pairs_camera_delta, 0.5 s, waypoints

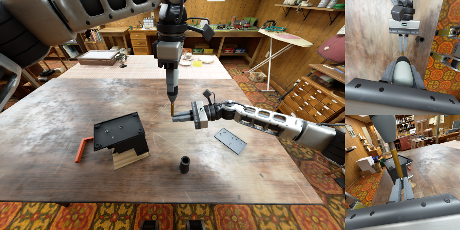R 11 12 473, -98 15 16, 0 -72 69, 8. L -2 -98 361, 0 70 72, -17 71 -69, 37. Base. Head 0 46. Camera 563, 0 -70 -72

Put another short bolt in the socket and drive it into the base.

R: position x=+13 y=+1 z=+1 rotation rx=-0.4 ry=+0.4 rz=-0.3 grip=+1 | L: position x=-1 y=-1 z=-1 grip=-10 | base forward=+0 left=+0 turn_left=+0.0
